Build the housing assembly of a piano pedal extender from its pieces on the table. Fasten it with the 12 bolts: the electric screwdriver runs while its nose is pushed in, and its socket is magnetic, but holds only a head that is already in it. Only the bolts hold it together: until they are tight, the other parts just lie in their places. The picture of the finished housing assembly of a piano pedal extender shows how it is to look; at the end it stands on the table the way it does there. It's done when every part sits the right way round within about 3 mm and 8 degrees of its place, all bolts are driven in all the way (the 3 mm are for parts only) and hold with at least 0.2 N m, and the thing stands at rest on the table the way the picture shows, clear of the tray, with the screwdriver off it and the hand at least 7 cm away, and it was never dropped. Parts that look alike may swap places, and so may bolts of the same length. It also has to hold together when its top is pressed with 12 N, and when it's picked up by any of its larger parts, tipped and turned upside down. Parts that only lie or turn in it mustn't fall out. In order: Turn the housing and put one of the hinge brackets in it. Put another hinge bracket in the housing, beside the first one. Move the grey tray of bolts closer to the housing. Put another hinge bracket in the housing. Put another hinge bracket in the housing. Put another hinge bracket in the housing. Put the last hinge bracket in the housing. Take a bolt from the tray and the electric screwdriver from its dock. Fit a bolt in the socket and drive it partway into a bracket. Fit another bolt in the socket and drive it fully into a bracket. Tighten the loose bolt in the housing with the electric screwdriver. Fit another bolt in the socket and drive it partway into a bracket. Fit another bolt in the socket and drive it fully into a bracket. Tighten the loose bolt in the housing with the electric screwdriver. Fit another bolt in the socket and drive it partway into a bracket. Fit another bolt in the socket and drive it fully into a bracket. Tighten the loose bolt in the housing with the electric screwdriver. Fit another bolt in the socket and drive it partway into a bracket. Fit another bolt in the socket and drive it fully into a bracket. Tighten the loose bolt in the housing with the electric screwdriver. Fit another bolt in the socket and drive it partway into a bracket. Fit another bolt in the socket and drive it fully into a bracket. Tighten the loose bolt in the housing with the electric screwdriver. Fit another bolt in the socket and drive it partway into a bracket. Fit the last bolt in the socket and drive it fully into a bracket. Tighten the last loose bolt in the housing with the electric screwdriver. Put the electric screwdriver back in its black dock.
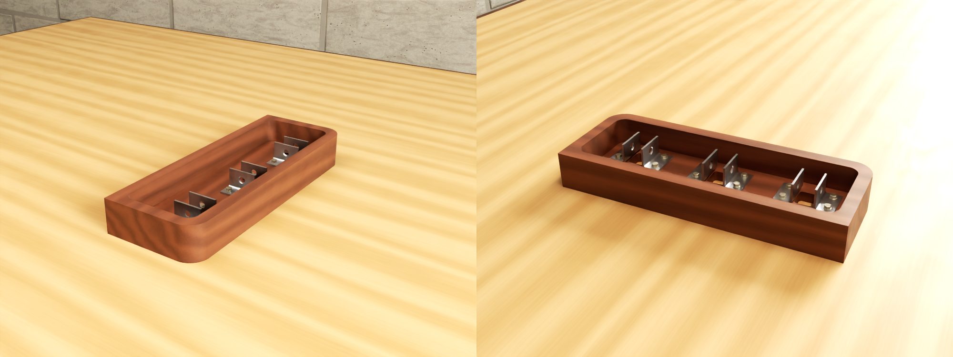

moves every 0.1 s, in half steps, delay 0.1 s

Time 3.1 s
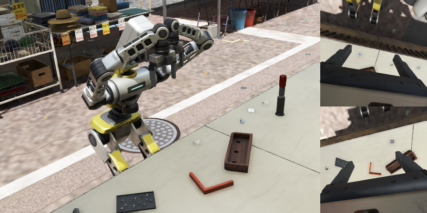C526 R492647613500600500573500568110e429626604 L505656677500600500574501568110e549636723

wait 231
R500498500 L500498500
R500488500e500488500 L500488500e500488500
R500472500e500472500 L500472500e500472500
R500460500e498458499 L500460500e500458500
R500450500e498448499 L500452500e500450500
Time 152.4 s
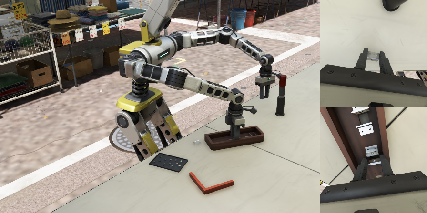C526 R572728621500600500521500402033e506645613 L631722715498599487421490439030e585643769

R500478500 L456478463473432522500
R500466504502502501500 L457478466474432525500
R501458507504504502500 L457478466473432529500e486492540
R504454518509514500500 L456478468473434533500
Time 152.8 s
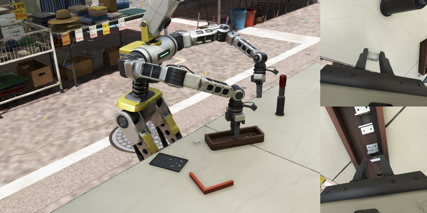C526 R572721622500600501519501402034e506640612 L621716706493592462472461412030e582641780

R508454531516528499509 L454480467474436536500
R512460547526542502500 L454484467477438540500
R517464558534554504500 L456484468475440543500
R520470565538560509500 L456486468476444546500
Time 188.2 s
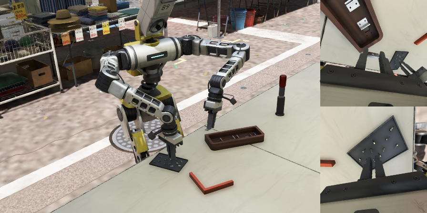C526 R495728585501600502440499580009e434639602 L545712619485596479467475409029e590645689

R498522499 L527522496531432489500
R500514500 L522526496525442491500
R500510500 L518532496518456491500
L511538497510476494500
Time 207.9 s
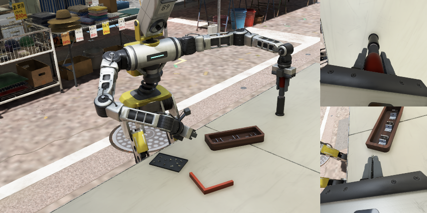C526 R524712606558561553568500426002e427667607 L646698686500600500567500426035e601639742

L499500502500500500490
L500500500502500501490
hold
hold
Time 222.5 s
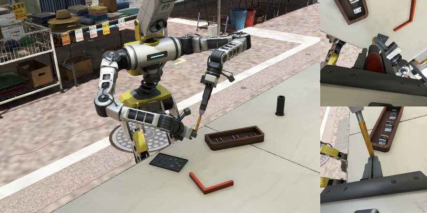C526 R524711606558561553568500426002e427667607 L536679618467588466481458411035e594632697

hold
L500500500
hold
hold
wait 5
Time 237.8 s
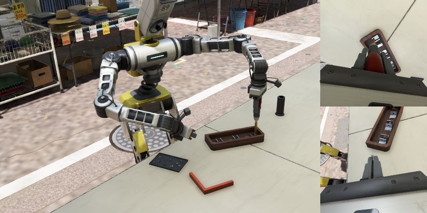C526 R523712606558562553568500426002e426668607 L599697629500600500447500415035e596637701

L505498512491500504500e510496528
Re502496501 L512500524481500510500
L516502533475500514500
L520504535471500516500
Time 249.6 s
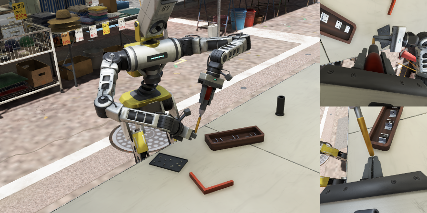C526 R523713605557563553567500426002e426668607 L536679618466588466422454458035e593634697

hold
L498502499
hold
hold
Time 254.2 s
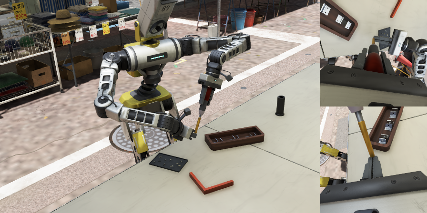C526 R523712606558562553568500426002e426668607 L535679618467588466429453447035e593634696

hold
hold
hold
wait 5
R500498500
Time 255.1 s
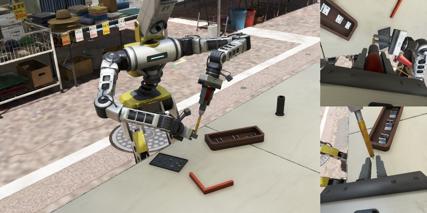C526 R523712606558562553568500426014e426669607 L535679618467588466430453447035e593634697

R496496498 L504494502
R492492494 L507488504
R488488489501502503500 L517484507501500498500
R480488483502506510500 L532482508505500496500
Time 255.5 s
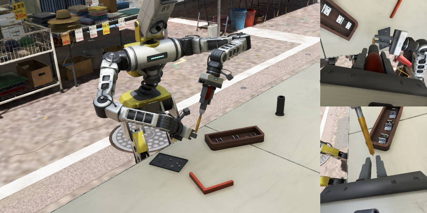C526 R522711605558562553567500426014e426668606 L537678618467588466429453447035e594634697

R470492475501512519495 L550482508508500493500
R465500468499522531500 L568486509510500489500
R459510462499534545500 L579492510511500488500
R455522461497542553500 L585496511514500487500
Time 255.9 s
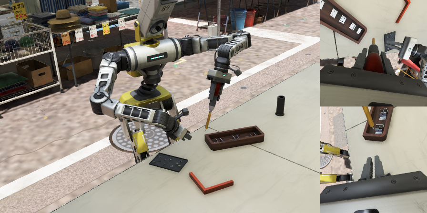C526 R515710599551573546556512418008e423663605 L549675620473592472427462444035e595632700

R453528460495548556500 L584500508514500487500
R453530457491552556500 L582504507514500487500
R453532457488556553500 L584510508514500487500e498490499
R453536457486558549500 L585514506514500487500
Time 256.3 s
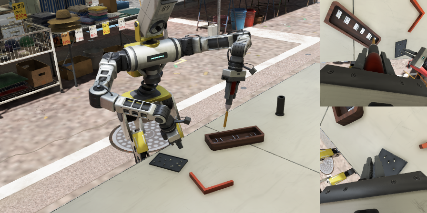C526 R505717589530592526514523404008e423655603 L568676622482597482423475441035e595631701

R455538461481556544500 L585516506513500484500
R460538465480552537500 L584522508513500484500
R467536473482544529500 L582528507514500487500
R477534479485530519500 L578534507513500489500
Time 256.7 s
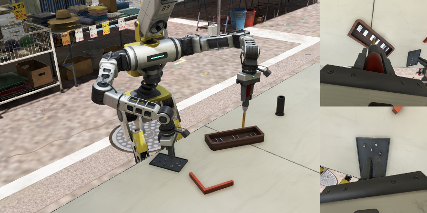C526 R495725581507600506469507405008e426651603 L586680623493599492421490439035e594630700

R486532488492518511500 L564536507510500489500
R491528495 L546534504506500492500
R498522499 L526534502505500496500
R502516501 L511530501
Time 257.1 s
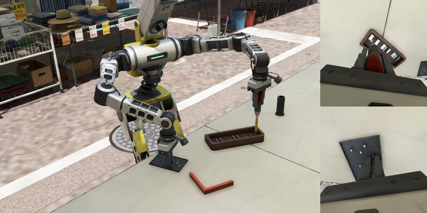C526 R493731579499600500457500410008e429652603 L599689624499600500421499439035e593633697

R502508501 L502526501
R500502500 L500516500
L500508500
hold
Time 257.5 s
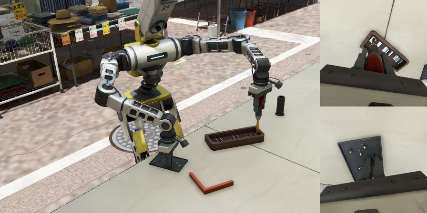C526 R493733579500600500458500409008e430653603 L600694624500600500421500439035e593636696

hold
hold
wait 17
R500502500500500500497
hold
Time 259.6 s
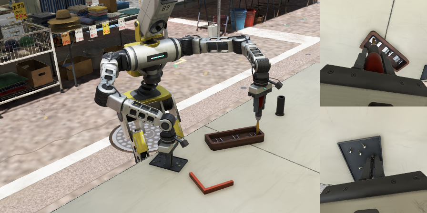C526 R493733579500600500458500409008e429653603 L600694624500600500421500439035e593636696

hold
hold
hold
hold
hold
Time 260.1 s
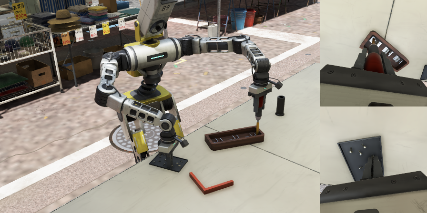C526 R493733579500600500458500409002e430654603 L600694624500600500421500439035e593636696

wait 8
L502500501
L503504499
L500506500
L498504499501500498500
L500500500
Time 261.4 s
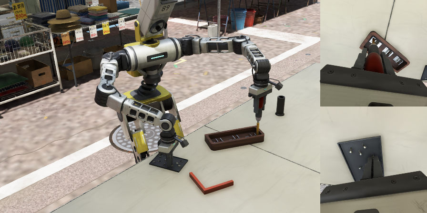C526 R493733579500600500458500409002e430654603 L600695624500600500421500439035e593637696

hold
hold
hold
hold
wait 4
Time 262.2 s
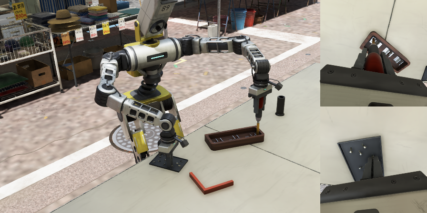C526 R493733579500600500458500409002e430654603 L600695624500600500421501439035e593637696

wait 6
L498498499
hold
L496500498
L497502501
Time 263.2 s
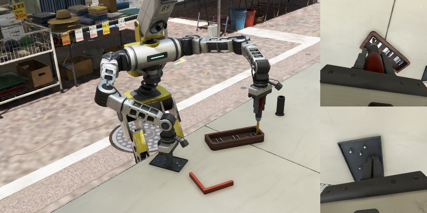C526 R493733579500600500458500409002e430654603 L600696624500600500421500439035e593637696

hold
hold
hold
hold
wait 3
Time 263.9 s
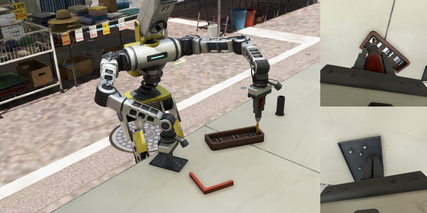C526 R493733579500600500458500409002e430654603 L600696624500600500421500439035e593637696

hold
hold
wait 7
L501498498
L501496498
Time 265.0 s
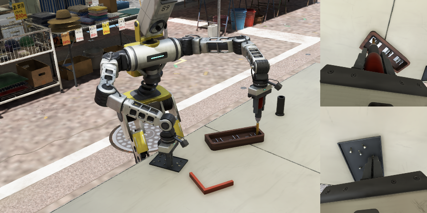C526 R493733579500600500458500409002e430654603 L600696624500600500421500439035e593637696

hold
hold
L500500500
L500502500
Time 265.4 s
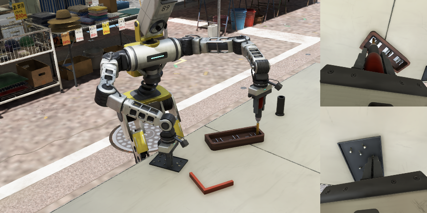C526 R493733579500600500458500409002e430654603 L600696624500600500421501439035e593637696

hold
hold
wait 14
R498496499 L500502500
R498490499 L500504500
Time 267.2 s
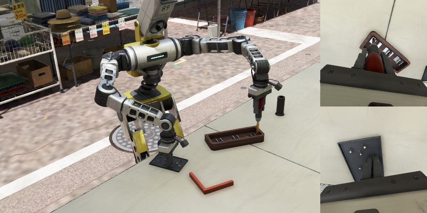C526 R493733579500600500458500409002e430654603 L600696624500600500421500439035e593637696

R504476505502494496500 L500510500
R514466512507486490500 L502514501
R527460521512474481500 L502516501
R539460534516460474500
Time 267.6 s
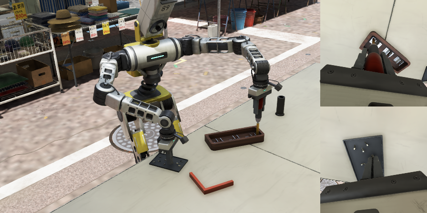C526 R494728580503600502462503407002e428652603 L600696624500600500421500439035e593637696

R548464541519450465500 L500514500
R554468544521444457500
R553470546516442452500
R554472548514444448500
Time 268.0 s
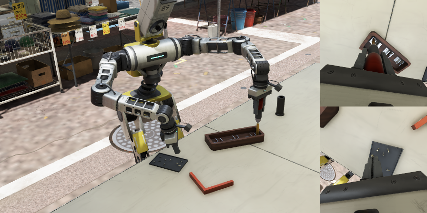C526 R504720589524595521501521402002e425654603 L600697624500600500421501439035e593637696

R555476549509446444500
R555480547506448442500
R550482542504456446500
R543484538501464451500
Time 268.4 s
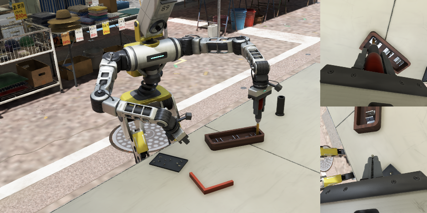C526 R517714601550575544553515416002e425665605 L600697624501600500421501439035e593637696

R531490527500474462500
R522494518500484475500
R511498508500492487500
hold
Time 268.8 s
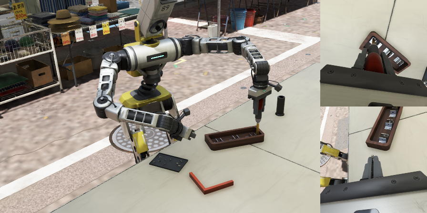C526 R523711606559561554568499427002e426670607 L600697624500600500421501439035e593637696

R500502500500500500500
hold
hold
hold
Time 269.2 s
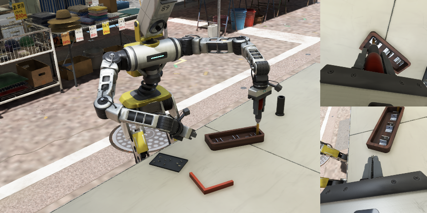C526 R523712606559560554568499427002e426670607 L600697624500600500421501439035e593637696

hold
hold
hold
hold
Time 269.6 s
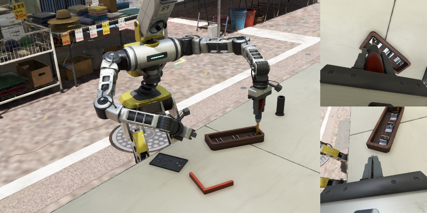C526 R523712606559560554568499427002e426670607 L600697624500600500421501439035e593637696

hold
hold
hold
hold
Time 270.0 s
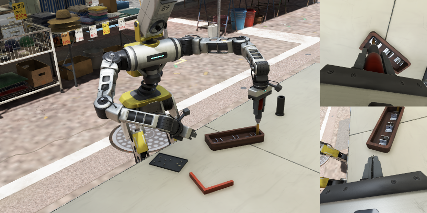C526 R523712606559560554568499427002e426670607 L600697624500600500421501439035e593637696

hold
hold
hold
hold
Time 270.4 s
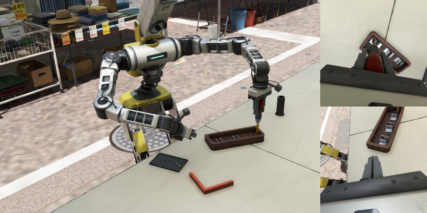C526 R523712606559560554568499427002e426670607 L600697624500600500421501439035e593638696

hold
hold
hold
L500508500
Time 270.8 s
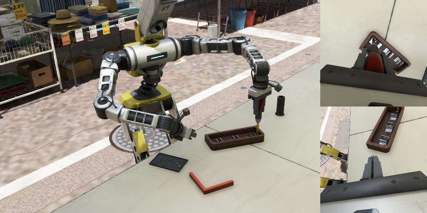C526 R523712606559560554568499427002e426670607 L600697624500600500421500438035e593638696

L499504502
L501498503497500501500
L507498513490500506500
L512500524481500510500
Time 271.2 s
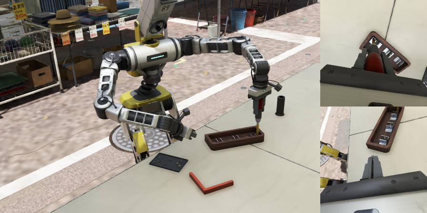C526 R523712606559560554568499427002e426670607 L600697624500600500421500439035e594637696

L515502532475500514500
L518504534472500515500
L519506537471500516500
R500500500 L519508537469500515500
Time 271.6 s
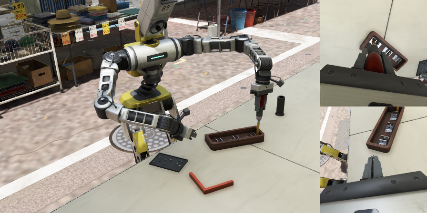C526 R523712606559560554568499427002e426670607 L603697631491598481422481440035e600640713

L516508533472500515500
L516508526477500513500
L510504516482502509500
L506500510488500505500
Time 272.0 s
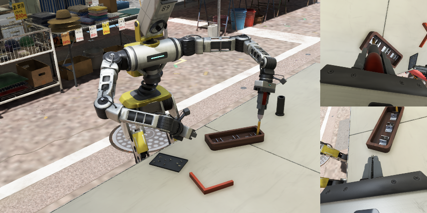C526 R523712606559560554568499427002e426670607 L607700638479589459426458447035e602645732

L502490505
L498484504
L500482500
L500484500
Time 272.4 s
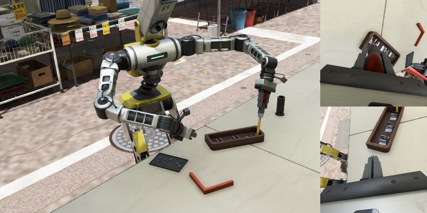C526 R523712606559560554568499427002e426670607 L608698639477587456427455449035e602645733

hold
L500494500
hold
L500498500497500501500
